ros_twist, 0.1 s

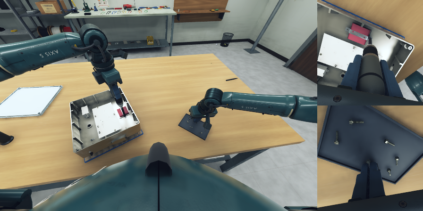R 462 -202 18, 21 2 -98, -11 99 0, 2. L 464 179 204, 1 -2 -100, -76 -65 0, 29. Base. Head 0 48. Camera 108 0 526, 67 0 -74, 0 -100 0

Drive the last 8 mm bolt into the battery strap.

right_twist: {linear: {x: 0.000, y: 0.000, z: 0.000}, angular: {x: 0.00, y: 0.00, z: 0.00}}
right_gripper: {position: 0.000}
left_twist: {linear: {x: 0.000, y: 0.000, z: 0.010}, angular: {x: 0.00, y: 0.00, z: 0.00}}
left_gripper: {position: 0.016}
cmd_vel: {linear: {x: 0.000, y: 0.000}, angular: {z: 0.00}}
head: {pan: 0.00, tilt: 0.00}
